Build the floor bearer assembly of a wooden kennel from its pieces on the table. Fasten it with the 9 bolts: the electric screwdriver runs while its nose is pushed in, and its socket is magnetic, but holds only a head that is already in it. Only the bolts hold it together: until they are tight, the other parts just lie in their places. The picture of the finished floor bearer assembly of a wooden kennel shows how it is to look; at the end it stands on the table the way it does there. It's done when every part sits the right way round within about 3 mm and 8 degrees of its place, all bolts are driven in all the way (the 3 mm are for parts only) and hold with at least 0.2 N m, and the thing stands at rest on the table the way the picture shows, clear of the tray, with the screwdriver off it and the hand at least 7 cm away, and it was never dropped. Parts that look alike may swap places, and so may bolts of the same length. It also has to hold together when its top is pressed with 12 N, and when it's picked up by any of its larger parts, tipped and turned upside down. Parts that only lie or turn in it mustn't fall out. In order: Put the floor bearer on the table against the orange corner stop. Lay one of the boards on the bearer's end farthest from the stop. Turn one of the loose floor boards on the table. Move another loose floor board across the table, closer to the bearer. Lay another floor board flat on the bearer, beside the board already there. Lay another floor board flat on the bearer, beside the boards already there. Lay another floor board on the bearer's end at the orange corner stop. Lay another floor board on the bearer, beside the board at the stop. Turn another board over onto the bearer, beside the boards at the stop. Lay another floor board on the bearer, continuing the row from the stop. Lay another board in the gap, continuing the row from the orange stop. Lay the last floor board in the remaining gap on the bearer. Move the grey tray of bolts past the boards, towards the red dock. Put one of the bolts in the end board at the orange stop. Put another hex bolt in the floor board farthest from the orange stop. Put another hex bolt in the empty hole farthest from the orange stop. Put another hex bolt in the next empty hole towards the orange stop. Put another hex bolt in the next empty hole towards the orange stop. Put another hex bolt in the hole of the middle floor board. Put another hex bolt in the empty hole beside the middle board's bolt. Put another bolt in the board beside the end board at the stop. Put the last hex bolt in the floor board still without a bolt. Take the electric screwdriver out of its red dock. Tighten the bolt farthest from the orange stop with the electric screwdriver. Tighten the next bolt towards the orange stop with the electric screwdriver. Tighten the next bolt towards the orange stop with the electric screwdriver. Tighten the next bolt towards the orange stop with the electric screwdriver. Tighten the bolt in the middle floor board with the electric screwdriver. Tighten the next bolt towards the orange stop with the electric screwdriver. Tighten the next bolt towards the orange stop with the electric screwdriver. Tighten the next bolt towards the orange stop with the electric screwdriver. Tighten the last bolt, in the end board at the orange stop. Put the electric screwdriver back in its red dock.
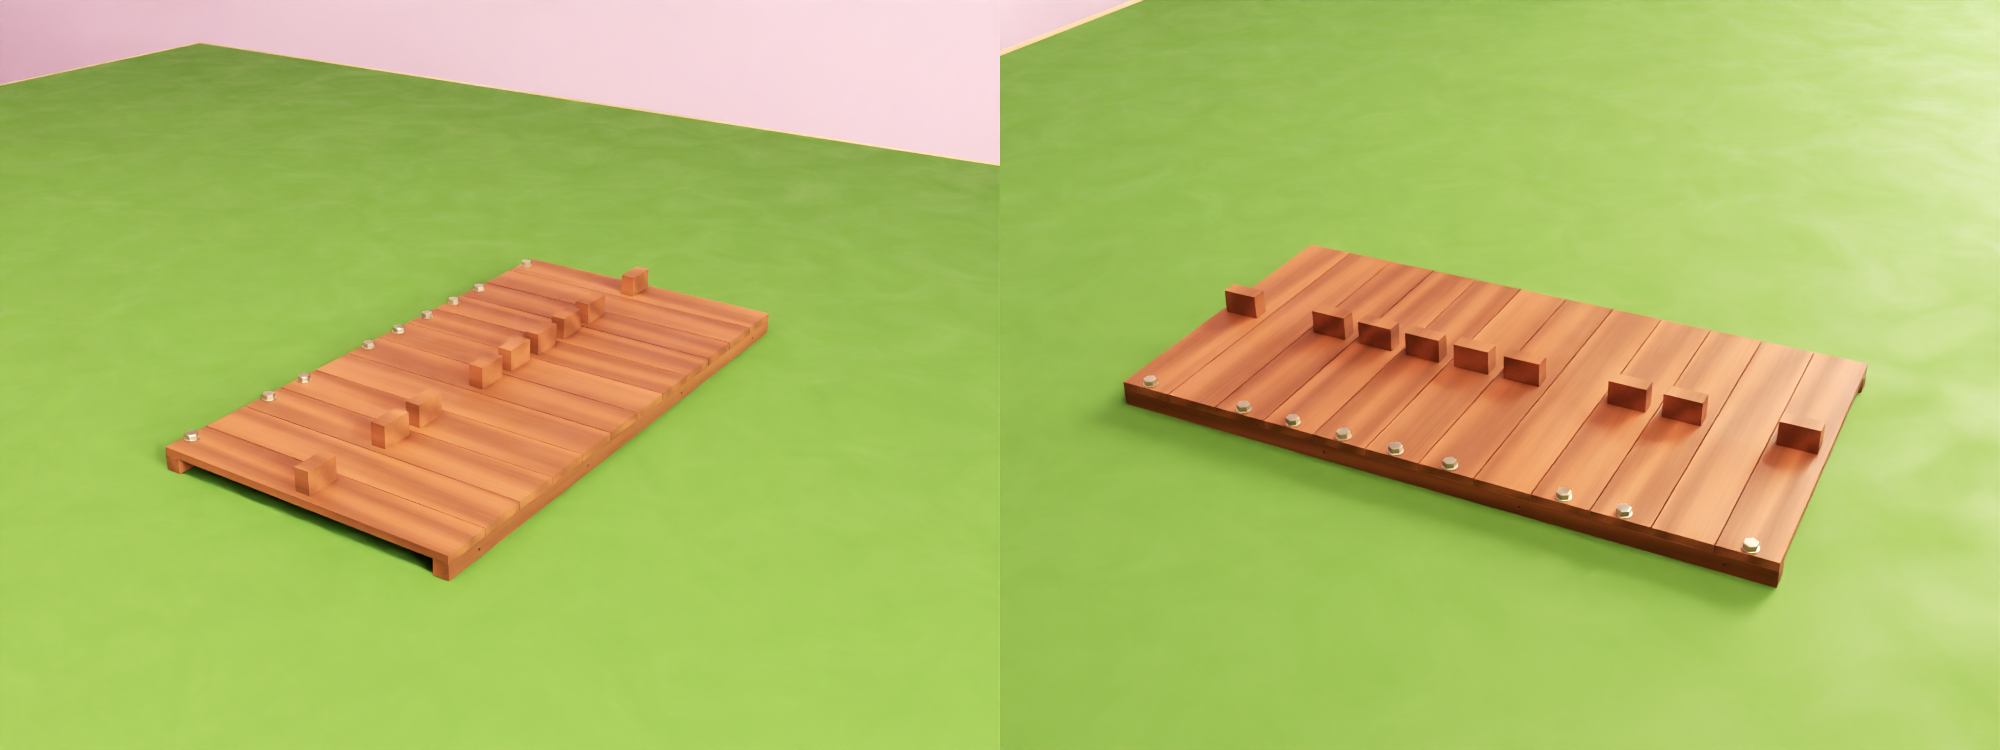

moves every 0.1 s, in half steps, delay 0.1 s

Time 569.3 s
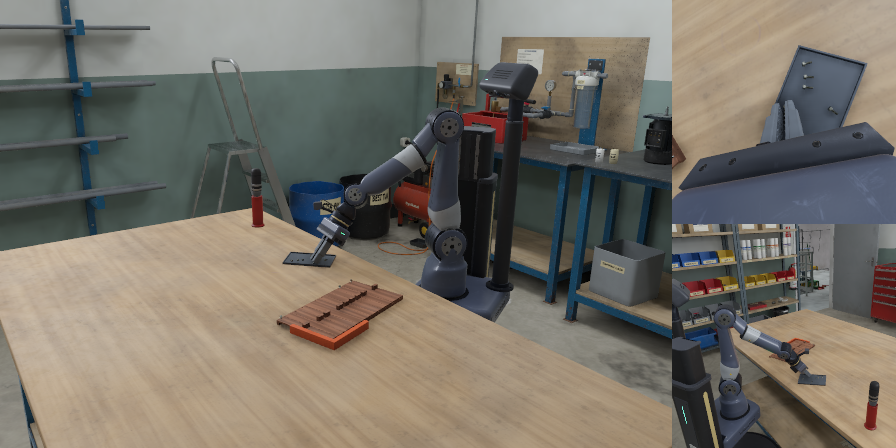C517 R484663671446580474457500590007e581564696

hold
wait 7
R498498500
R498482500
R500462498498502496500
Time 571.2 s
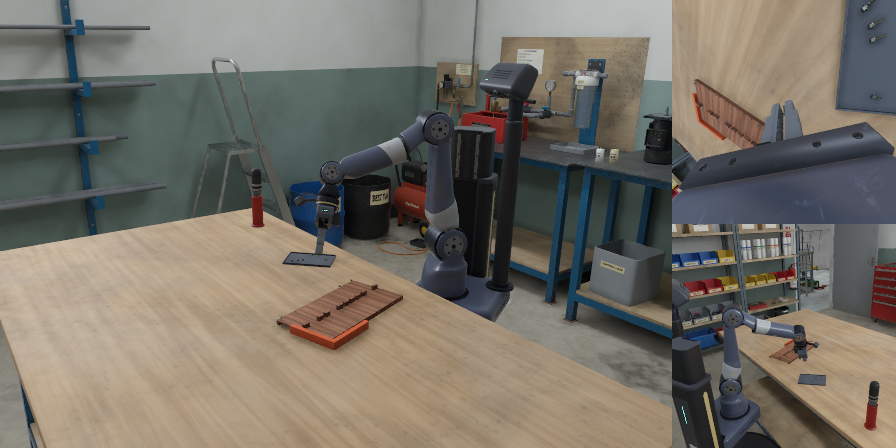C517 R489649646493589455509545589006e569566692

R517498429494526434500
R520500433500524436500
R520506431508524433500
R517512427514522435500
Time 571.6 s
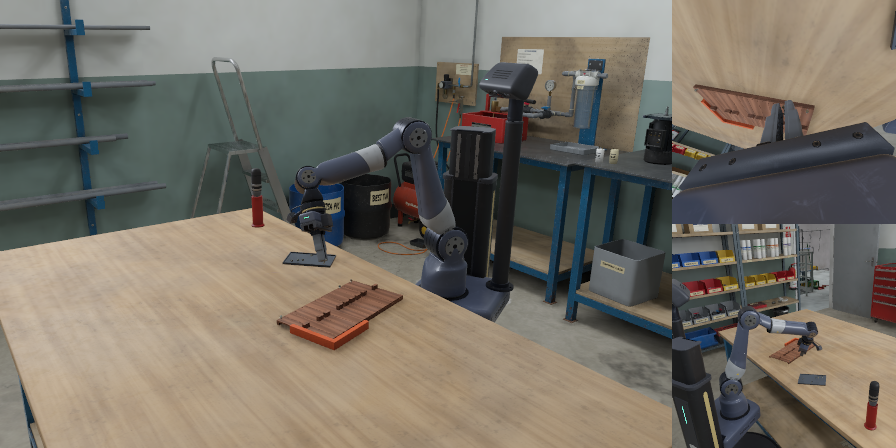C517 R493649631528584454546530583006e551572684

R514522431518518441500
R510530443521514449500
R508536463514510465500
R503534486505504486500
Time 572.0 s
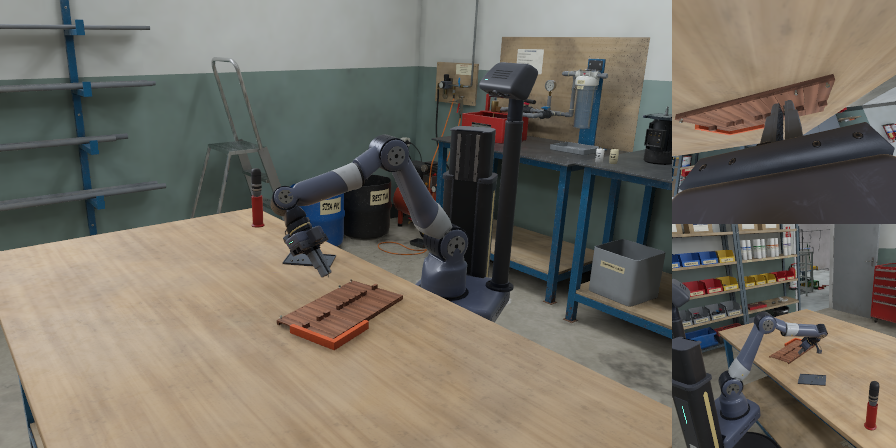C517 R495656619554574460561499579006e536583674

R500522498
R500508500
hold
hold
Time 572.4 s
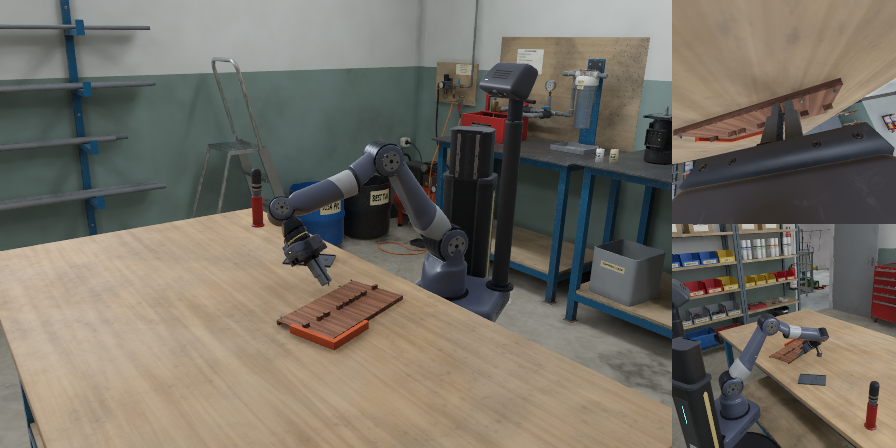C517 R495658618554574460561498579006e535585673

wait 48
R504500498
R510502495
R512502495
R512502495
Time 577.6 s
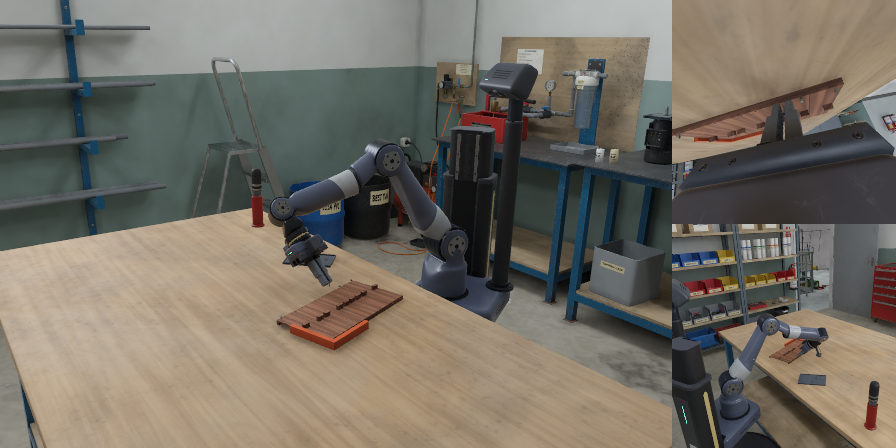C517 R496659617554574460561498579006e536584673

R510504495500500502500
R508504495
R508504495
R506504496
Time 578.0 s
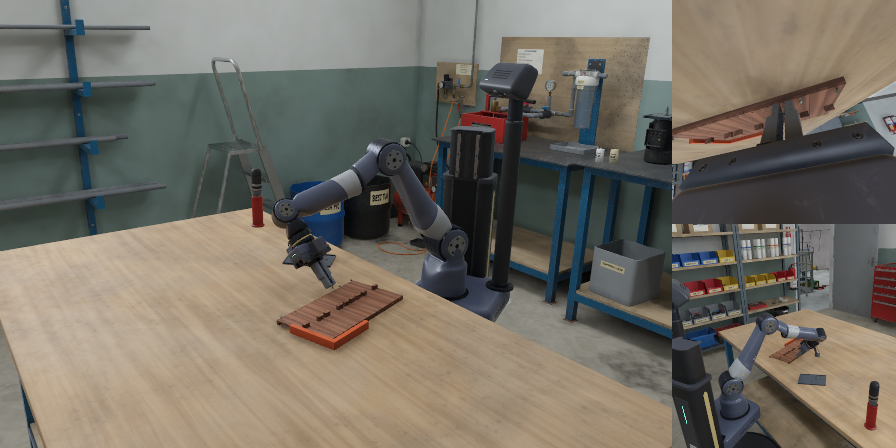C517 R497660616554574460561498579006e537583673

R504502498
hold
R502500502
R502502502
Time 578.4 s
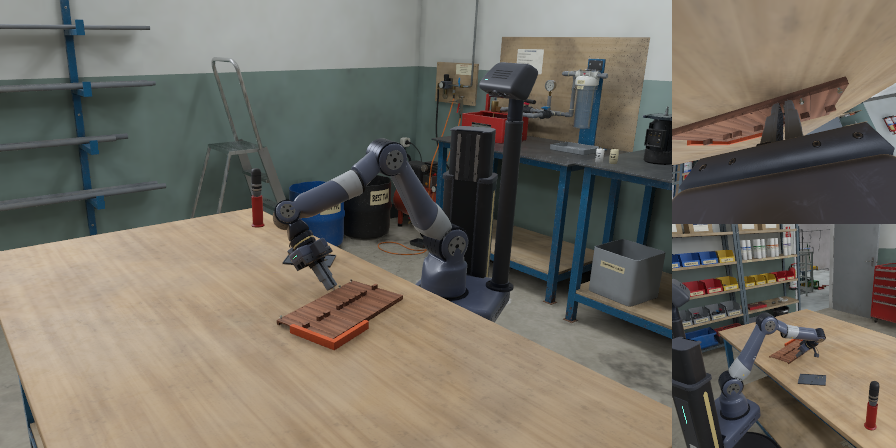C517 R498661616554574460561498579006e537583672

hold
R502500500
hold
R500500500
hold
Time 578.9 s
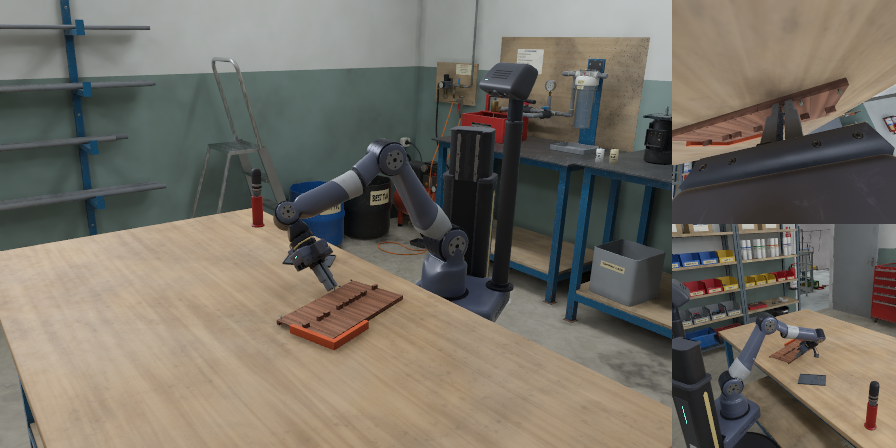C517 R498661615554574460561498579006e537583672

R500502500
R500502500
R500502502
R500504502
R502504500
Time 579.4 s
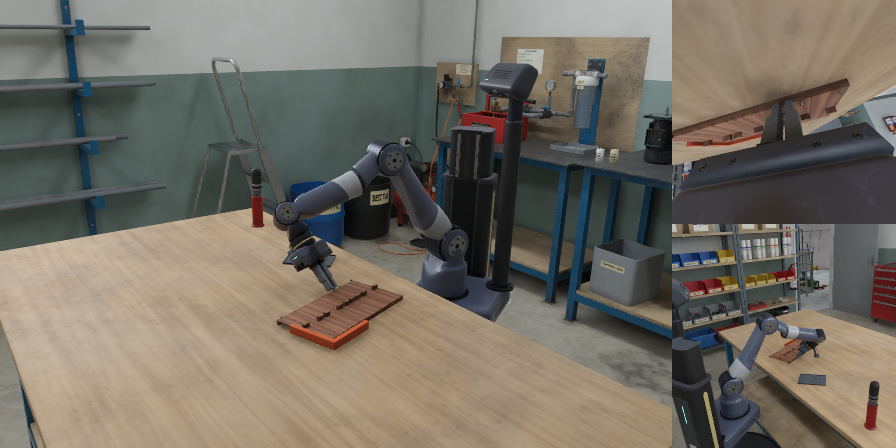C517 R498662616554574460561498579006e536584672

hold
hold
hold
R498500500
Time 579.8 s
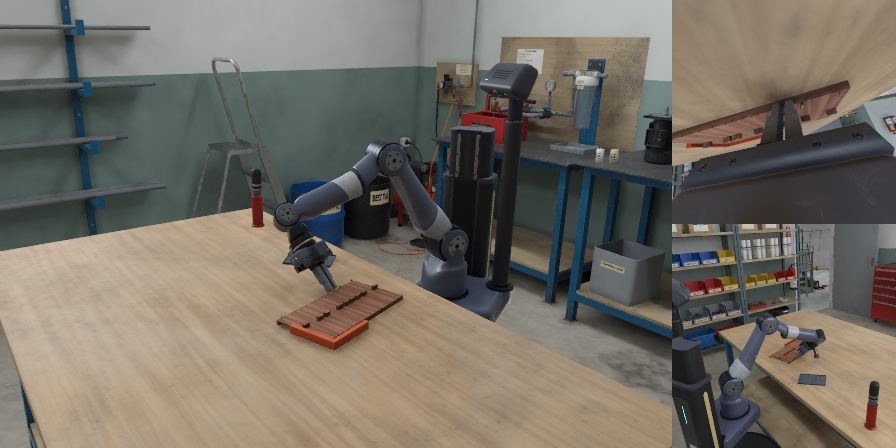C517 R498662616554574460561498579006e536584672

hold
R500500502
hold
hold
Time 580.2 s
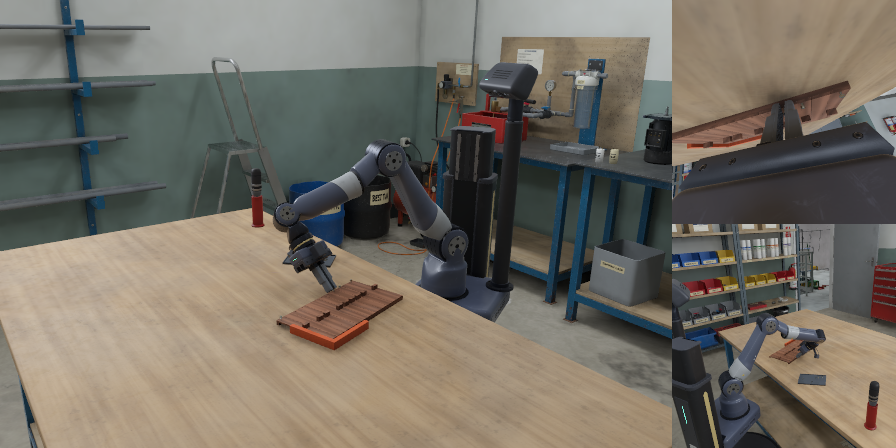C517 R498662616554574460561498579006e536584672

hold
hold
hold
hold
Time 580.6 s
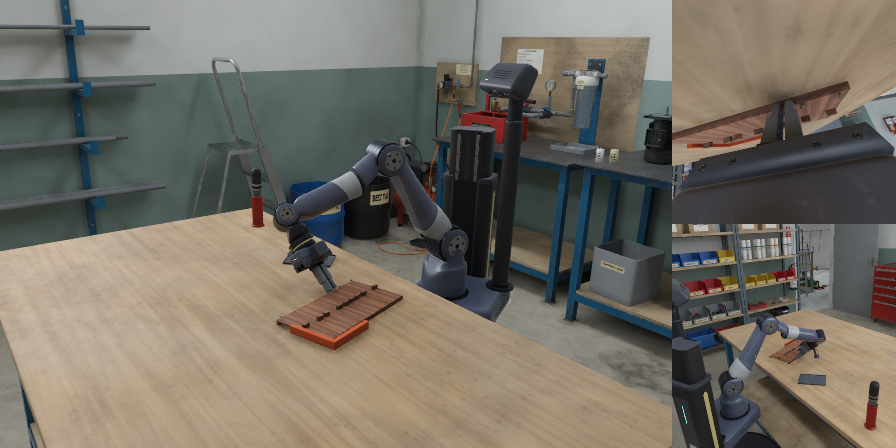C517 R498662616554574460561498579006e536584672

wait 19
R502500500
R502500500500500500505
hold
hold
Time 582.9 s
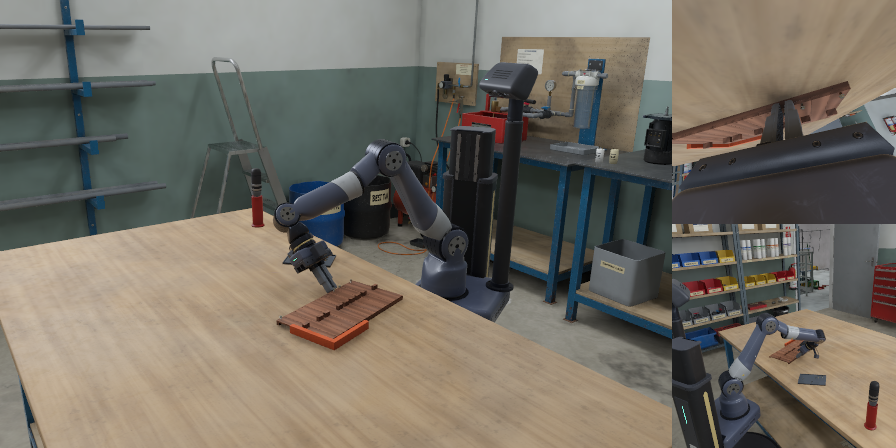C517 R498663616554574460561498579012e536584672

R500498500
R500494500
R500490502
R498486502
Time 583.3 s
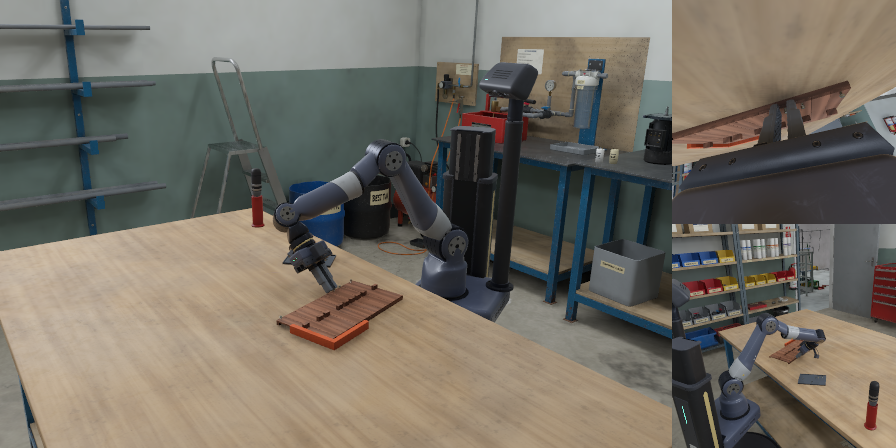C517 R498662615554574460561498579011e536584672

R496480502
R494476502
R494478500
R496486500
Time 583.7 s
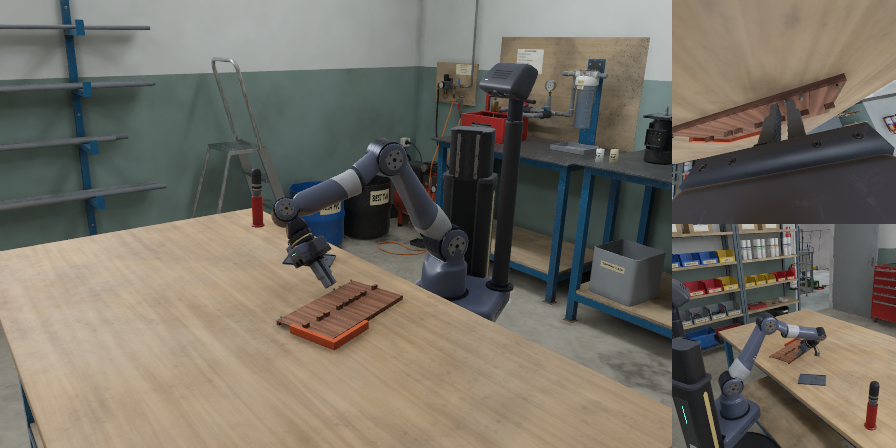C517 R497658616554574460561498579011e537583673

R498492500
hold
hold
hold
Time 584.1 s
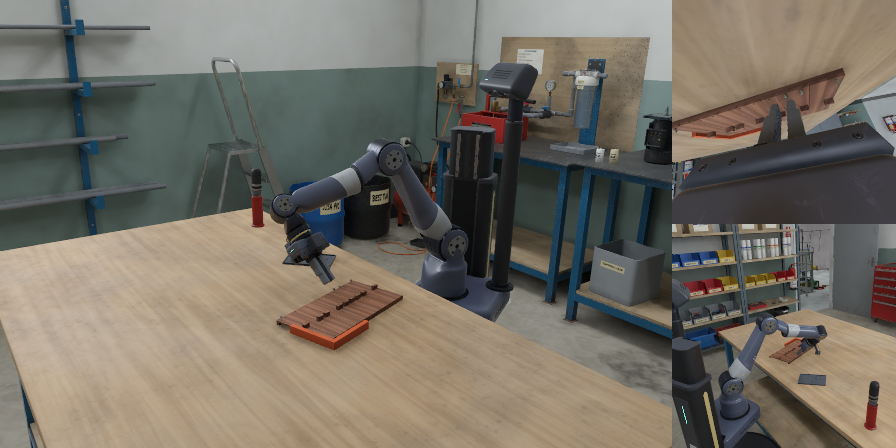C517 R496656616554574460561498579011e536583673

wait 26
R500492504
R501476510502502500500
R502464526510506499500
R501470552530518496500
